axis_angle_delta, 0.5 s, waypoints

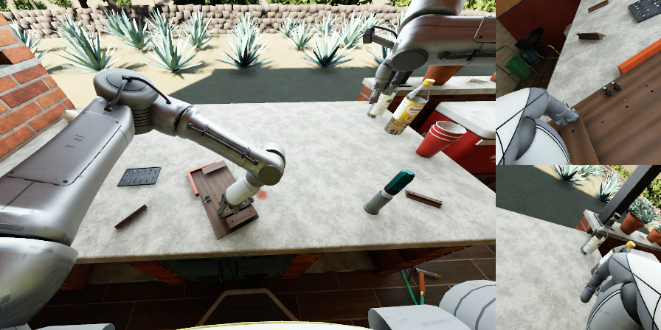R 622 -414 317, 0 0 -100, 76 -65 0, 30, tips 14 19 123, 16 83 123, 7 47 80, -11 44 71. L 438 21 27, 8 0 -100, 46 -89 4, 98, tips 9 6 134, 26 -109 136, 7 -108 136, -11 -47 60. Base. Camera 135 -6 544, 69 -3 -72, -4 -100 0

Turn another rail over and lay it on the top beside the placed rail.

right position: 0.0 0.0 0.0; gripper: 3.0; thumb: 0.0 0.0 0.0; middle: 0.0 0.0 0.0; ring: 0.0 0.0 0.0
left position: 0.0 0.0 -0.2; rotation: -0.78 -0.62 0.05 0.5; gripper: 8.3; thumb: -0.3 -1.2 0.1; index: -0.1 0.6 0.1; middle: 0.1 0.6 0.0; ring: 0.0 0.0 0.0
base: 0.0 0.0 0.0
